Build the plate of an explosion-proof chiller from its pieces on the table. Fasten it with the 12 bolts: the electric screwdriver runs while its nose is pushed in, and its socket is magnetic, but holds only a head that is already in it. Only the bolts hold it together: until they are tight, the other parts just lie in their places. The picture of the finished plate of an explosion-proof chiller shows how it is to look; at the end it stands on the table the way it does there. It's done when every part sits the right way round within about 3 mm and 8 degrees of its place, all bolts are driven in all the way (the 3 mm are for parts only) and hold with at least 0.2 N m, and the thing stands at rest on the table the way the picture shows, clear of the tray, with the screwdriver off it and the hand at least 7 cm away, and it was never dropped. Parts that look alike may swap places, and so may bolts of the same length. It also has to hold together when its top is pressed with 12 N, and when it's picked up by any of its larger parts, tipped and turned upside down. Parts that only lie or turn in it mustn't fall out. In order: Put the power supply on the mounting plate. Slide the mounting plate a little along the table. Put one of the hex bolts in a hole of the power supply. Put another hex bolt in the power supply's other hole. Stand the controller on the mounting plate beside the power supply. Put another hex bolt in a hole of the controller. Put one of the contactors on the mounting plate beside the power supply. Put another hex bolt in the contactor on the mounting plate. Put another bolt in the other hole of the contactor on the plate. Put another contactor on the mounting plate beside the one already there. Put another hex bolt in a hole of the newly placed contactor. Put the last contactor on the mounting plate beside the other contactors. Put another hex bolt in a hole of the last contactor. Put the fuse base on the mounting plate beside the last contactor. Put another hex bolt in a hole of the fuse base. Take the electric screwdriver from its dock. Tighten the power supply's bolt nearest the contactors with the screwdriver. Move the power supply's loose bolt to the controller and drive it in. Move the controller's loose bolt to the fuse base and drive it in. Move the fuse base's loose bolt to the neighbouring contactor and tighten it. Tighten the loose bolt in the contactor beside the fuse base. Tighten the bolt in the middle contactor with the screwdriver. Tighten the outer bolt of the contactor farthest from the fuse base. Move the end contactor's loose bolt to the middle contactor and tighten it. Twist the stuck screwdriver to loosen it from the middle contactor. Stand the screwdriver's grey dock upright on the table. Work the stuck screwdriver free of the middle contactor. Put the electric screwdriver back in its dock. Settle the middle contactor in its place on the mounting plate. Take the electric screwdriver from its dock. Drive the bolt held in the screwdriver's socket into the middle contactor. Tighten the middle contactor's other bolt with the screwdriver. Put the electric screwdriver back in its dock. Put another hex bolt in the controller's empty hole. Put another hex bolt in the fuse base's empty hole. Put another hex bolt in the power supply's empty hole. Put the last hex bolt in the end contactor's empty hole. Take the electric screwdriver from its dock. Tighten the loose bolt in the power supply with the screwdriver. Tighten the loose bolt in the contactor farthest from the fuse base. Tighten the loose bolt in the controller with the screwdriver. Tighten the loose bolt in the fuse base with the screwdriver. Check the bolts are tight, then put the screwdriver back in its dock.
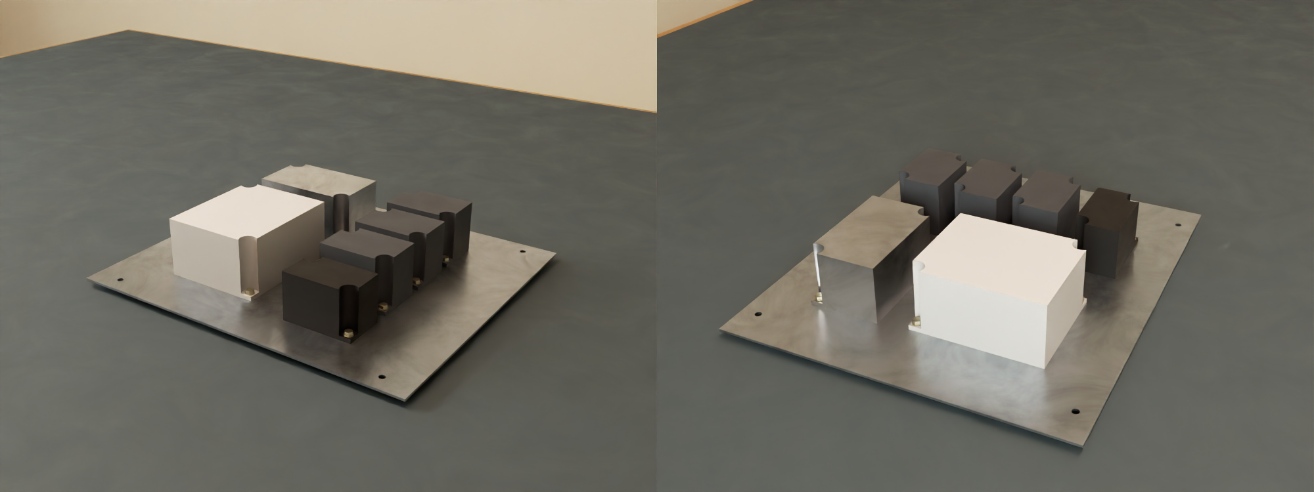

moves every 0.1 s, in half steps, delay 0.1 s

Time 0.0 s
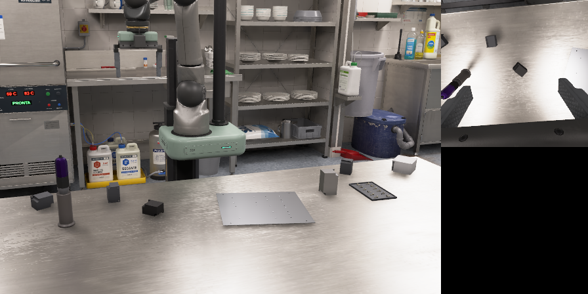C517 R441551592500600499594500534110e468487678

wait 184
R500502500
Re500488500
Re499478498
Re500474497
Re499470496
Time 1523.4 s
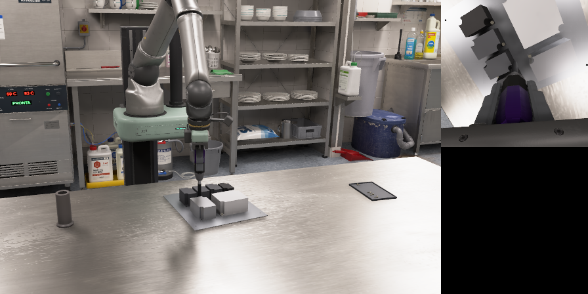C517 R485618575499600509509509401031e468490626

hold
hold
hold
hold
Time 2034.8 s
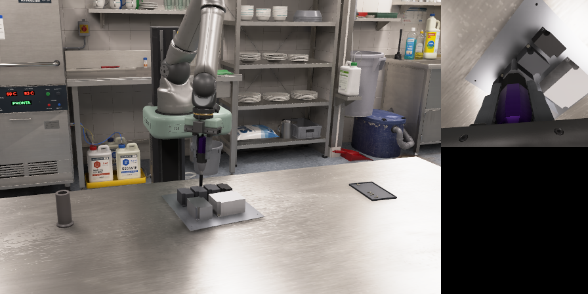C517 R488617595497599490594499467031e493480646

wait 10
R500500500
hold
R499500498
hold
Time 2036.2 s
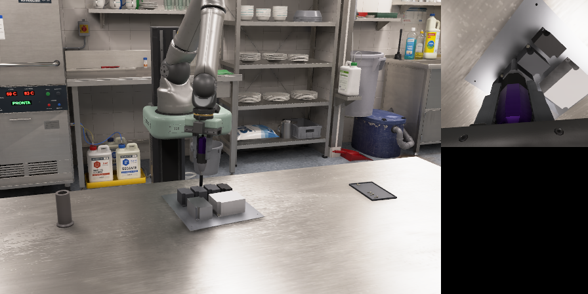C517 R488617595497599490594499467031e493480646

R500500500
hold
hold
hold
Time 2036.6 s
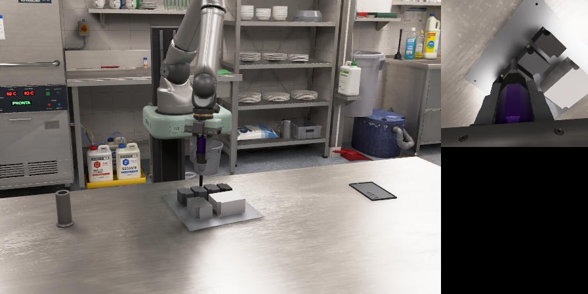C517 R488617595497599490594500467031e493480646

hold
hold
hold
hold
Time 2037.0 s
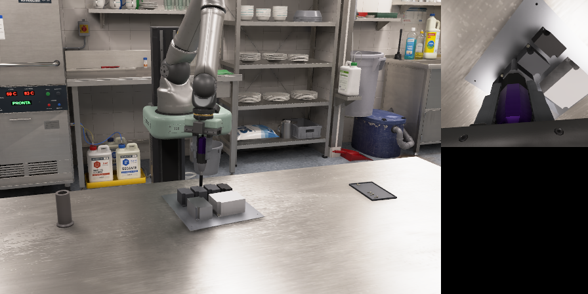C517 R488617595497599490594499467031e493480646

hold
hold
hold
hold
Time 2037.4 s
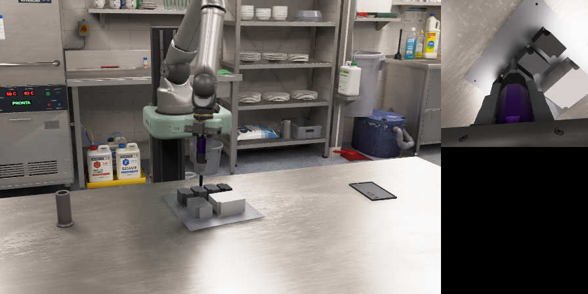C517 R488617595497599489594499467031e493480646

hold
hold
hold
hold
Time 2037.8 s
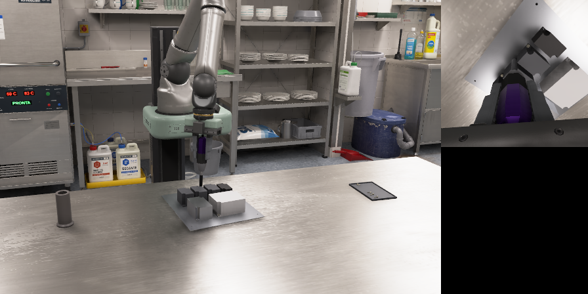C517 R488617595497599490594499467031e493480646

hold
hold
hold
hold
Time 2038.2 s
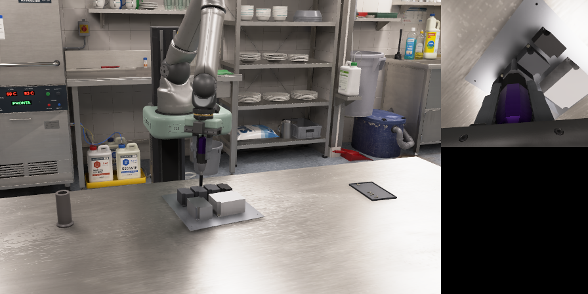C517 R488617595497599490594499467031e493480646

hold
hold
hold
hold
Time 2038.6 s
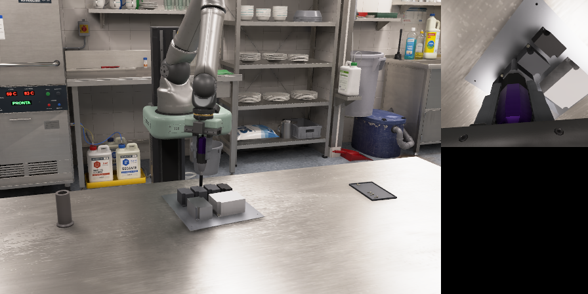C517 R488617595497599490594499467031e493480646

hold
hold
hold
hold
